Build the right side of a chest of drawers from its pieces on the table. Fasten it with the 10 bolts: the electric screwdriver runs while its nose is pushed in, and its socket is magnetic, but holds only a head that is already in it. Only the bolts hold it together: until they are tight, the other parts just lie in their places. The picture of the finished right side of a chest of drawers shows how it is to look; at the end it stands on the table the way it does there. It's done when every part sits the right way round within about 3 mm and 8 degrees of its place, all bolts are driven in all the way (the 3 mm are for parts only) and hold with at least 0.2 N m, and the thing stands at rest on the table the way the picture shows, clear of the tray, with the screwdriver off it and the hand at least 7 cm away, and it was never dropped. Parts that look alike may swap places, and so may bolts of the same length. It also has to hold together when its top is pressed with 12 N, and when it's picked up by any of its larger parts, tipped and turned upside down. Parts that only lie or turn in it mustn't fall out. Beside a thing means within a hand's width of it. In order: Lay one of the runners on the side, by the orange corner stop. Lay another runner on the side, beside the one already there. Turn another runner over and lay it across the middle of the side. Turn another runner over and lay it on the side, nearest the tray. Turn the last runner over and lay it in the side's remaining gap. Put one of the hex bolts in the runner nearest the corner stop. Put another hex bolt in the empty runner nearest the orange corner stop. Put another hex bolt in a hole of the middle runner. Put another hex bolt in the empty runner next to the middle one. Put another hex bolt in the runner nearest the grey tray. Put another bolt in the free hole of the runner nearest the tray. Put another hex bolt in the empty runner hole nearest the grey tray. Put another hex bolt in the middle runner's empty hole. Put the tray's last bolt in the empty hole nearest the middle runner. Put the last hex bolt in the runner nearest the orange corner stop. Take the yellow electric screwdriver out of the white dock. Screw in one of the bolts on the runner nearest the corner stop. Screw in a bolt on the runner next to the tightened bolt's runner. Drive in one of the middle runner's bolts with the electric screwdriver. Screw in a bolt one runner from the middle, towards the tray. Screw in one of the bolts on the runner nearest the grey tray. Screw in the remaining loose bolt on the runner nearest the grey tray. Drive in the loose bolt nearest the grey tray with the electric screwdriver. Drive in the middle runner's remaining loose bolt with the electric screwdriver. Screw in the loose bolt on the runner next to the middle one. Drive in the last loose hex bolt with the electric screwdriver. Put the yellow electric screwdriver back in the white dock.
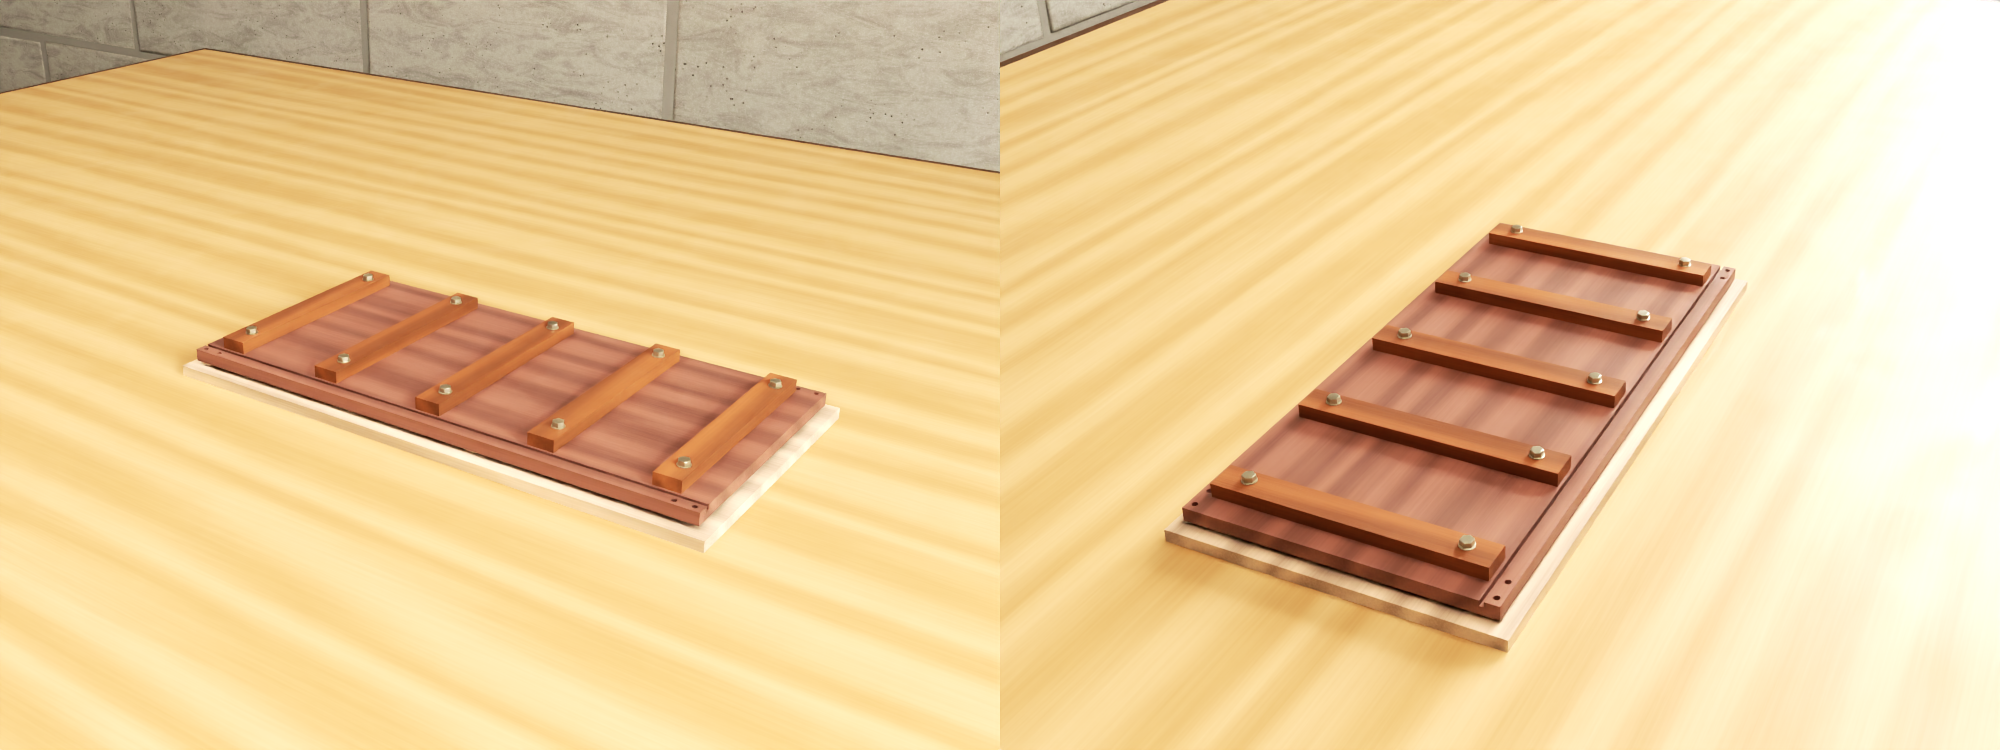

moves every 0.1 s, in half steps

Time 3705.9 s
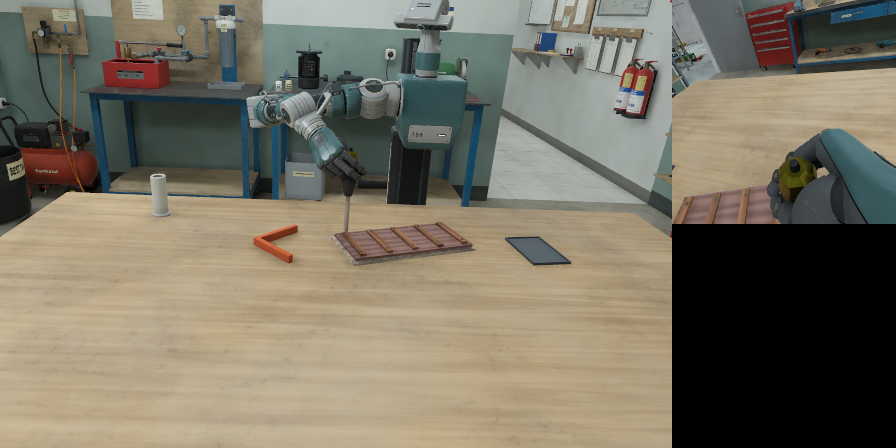C522 R516584540573568502499503400000t515540622i524548623m506550623r490544555l478542551e449568638

hold
hold
hold
hold
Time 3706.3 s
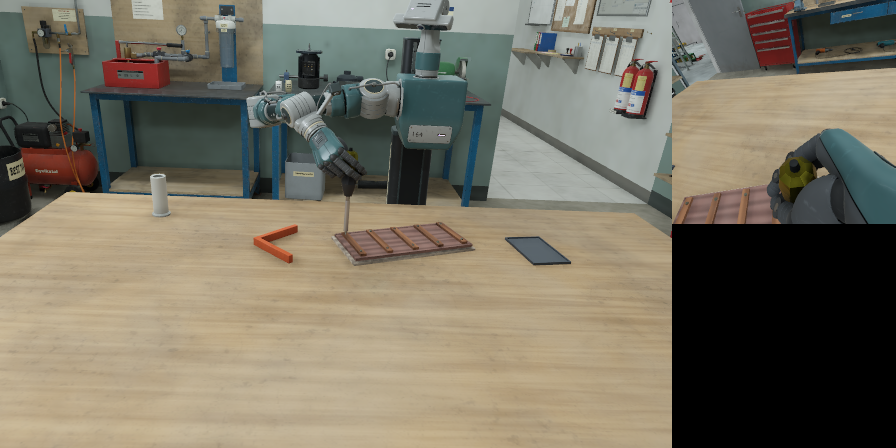C522 R516584540573568502499503400000t515540622i524548623m506550623r490544555l478542551e449568638

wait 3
R502504502
R502506502
hold
R502508502
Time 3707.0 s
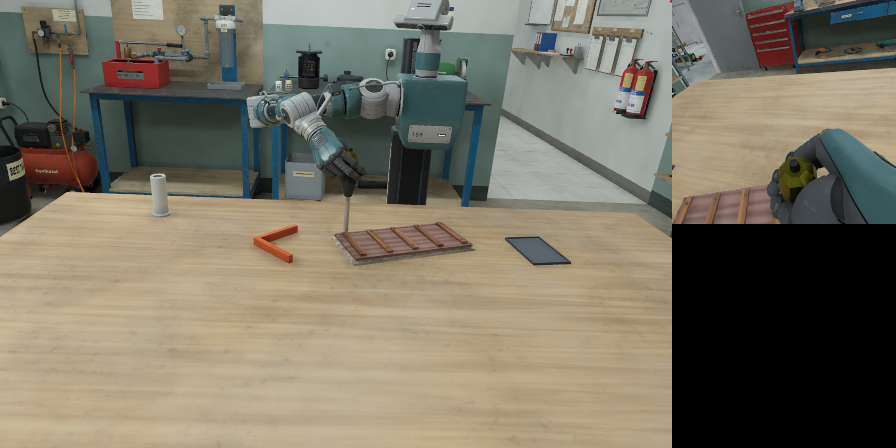C522 R516585540573568502499503400000t515540622i524548623m506550623r490544555l478542551e449568638

R502508502
R502508502
hold
hold
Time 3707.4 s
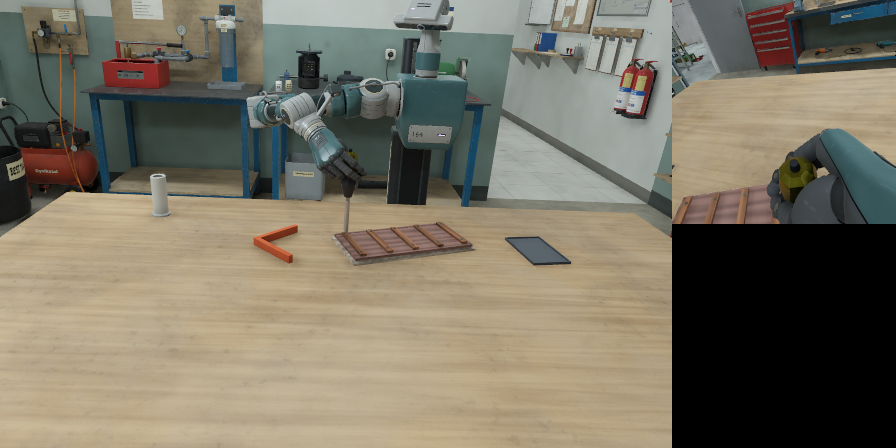C522 R516585540573568501499503400000t515540622i524548623m506550623r490544555l478542551e449568638

hold
hold
hold
hold
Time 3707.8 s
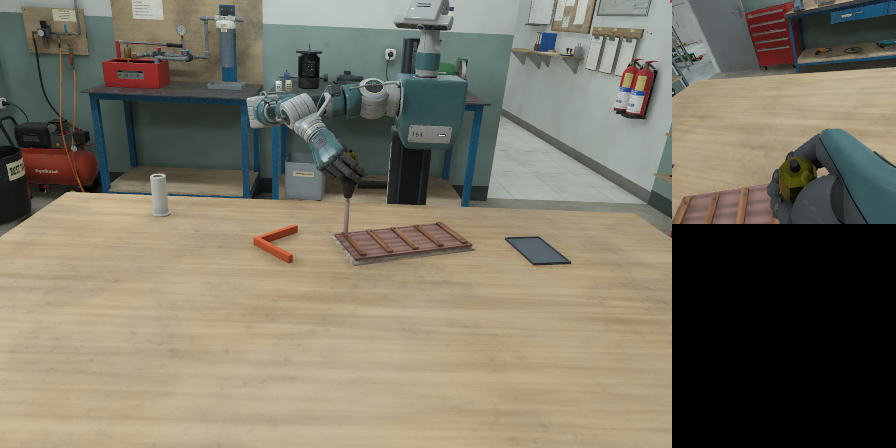C522 R516585540573568502499503400000t515540622i524548623m506550623r490544555l478542551e449568638

R502504504
R502506504
hold
hold
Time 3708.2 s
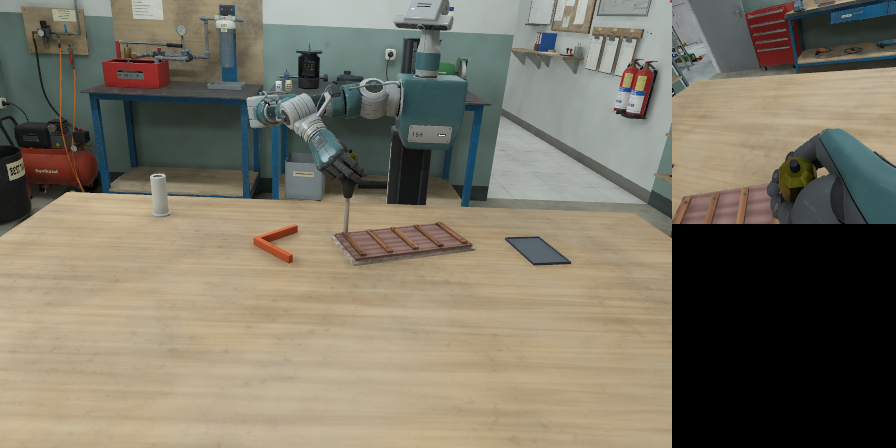C522 R516585540573568501499503400000t515540622i524548623m506550623r490544555l478542551e448568638

hold
hold
R504506502
hold
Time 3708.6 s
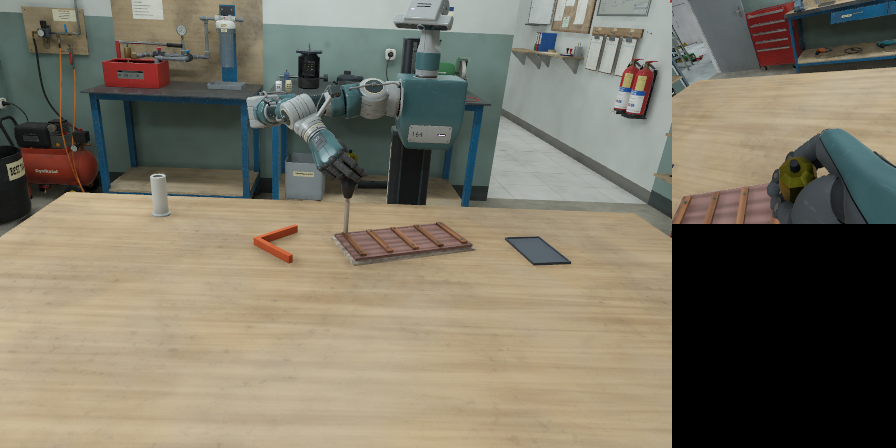C522 R516586540573568501499503400000t515540622i524548623m506550623r490544555l478542551e449568638

hold
R502506504
hold
hold
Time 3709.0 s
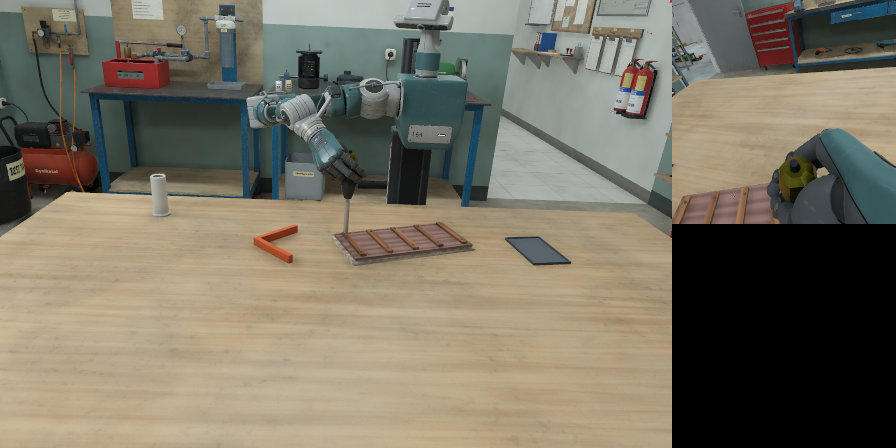C522 R516586540573568501499503400000t515540622i524548623m506550623r490544555l478542551e448568639

hold
hold
R502506502
hold
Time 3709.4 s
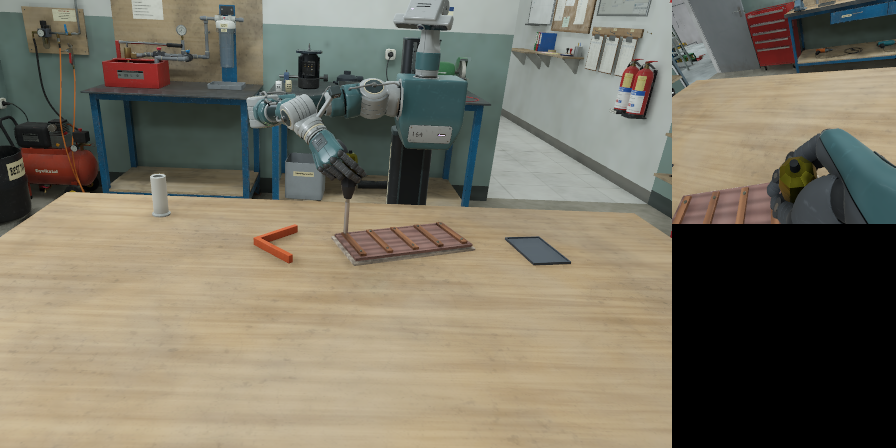C522 R516586540573568501499503400000t515540622i524548623m506550623r490544555l478542551e448568639

hold
R504506504
hold
R502506502
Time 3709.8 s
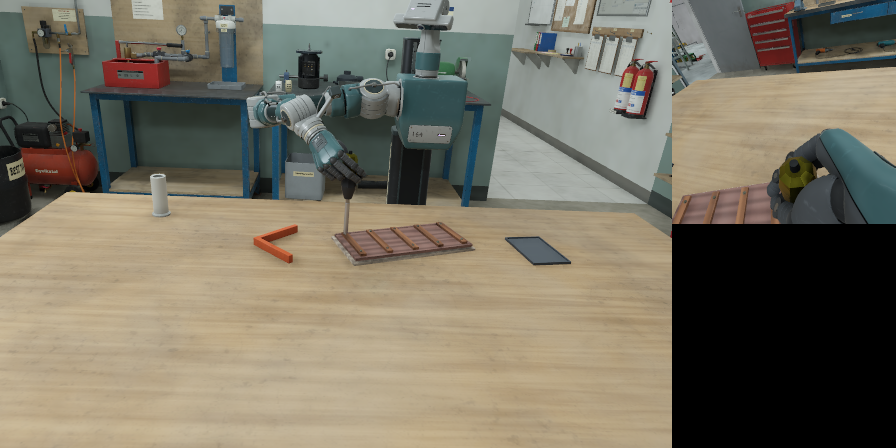C522 R516586540573568501499503400000t515540622i524548623m506550623r490544555l478542551e448568639

R502506502
hold
hold
hold
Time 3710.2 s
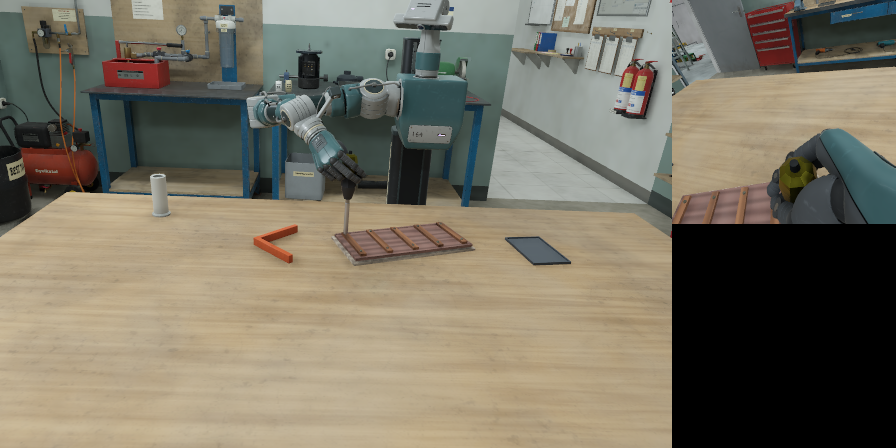C522 R516586540573568501499503400000t515540622i524548623m506550623r490544555l478542551e448568639

hold
R504506502
hold
hold
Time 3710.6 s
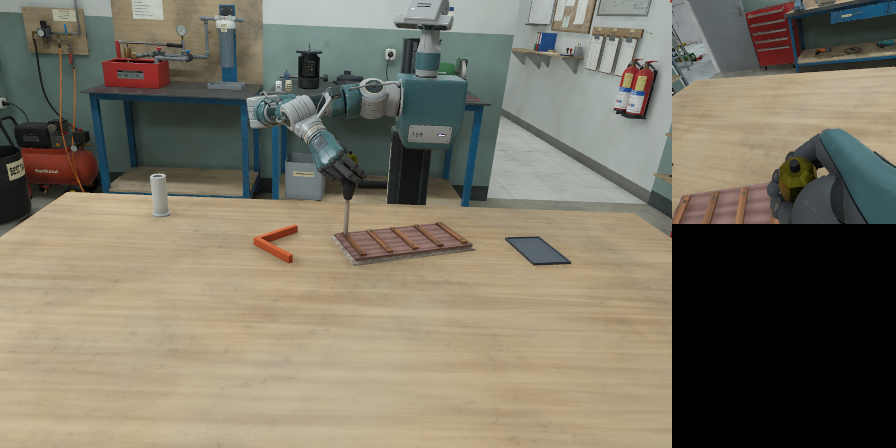C522 R516586540573568501499503400000t515540622i524548623m506550623r490544555l478542551e449568638

R502506504
hold
R502506502
R504506502
